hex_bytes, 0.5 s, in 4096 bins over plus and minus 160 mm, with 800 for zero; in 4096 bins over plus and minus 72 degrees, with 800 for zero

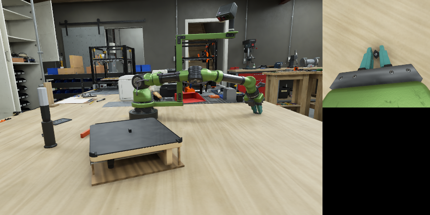R 565 283 1161, 43 83 36, 63 0 -77, 22. Camera 301, -1 20 98, 100 3 0

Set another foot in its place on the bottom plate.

84480179C800800800D73
